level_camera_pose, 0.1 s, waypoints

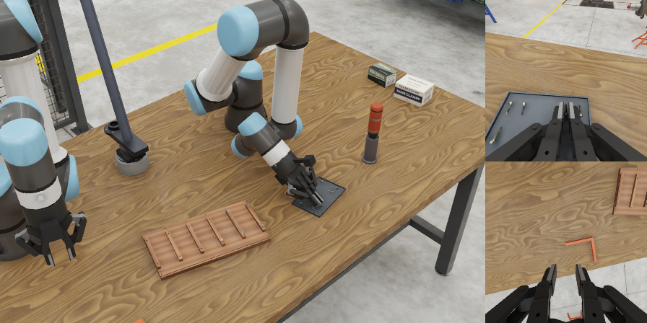R -383 839 766, 0 100 -1, 91 0 42, 30. L 178 1113 1210, 64 64 -43, -55 0 -83, 6. Camera 1140, -2 63 78, 100 2 0
R404710442500600499591500542030 L545778552564564457445500417006

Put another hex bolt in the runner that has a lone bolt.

R404710442500600499591500541030 L544777552563565457443500418000
